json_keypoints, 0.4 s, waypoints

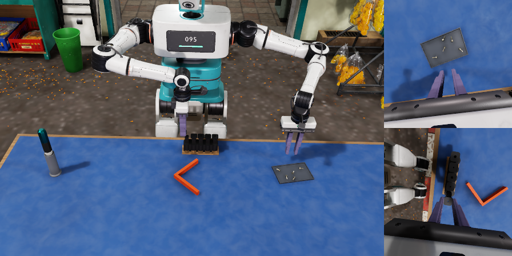R 370 -20 111, 1 1 -100, 100 2 1, 27. L 415 437 57, 1 1 -100, 0 -100 -1, 25. Base. Camera 1529 54 1082, -77 -2 -64, -4 100 1
{"right": {"points": [368.8, -21.6, 230.9, 346.7, -20.6, 110.7, 393.5, -19.8, 111.2]}, "left": {"points": [413.4, 436.2, 177.0, 414.6, 414.5, 56.9, 414.6, 459.1, 57.1]}, "base": [0.0, 0.0, 0.000]}

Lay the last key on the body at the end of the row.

{"right": {"points": [360.0, -21.0, 222.1, 358.1, -12.9, 101.9, 378.0, -12.6, 103.3]}, "left": {"points": [413.2, 436.5, 177.1, 414.7, 414.5, 57.0, 414.5, 459.0, 57.1]}}
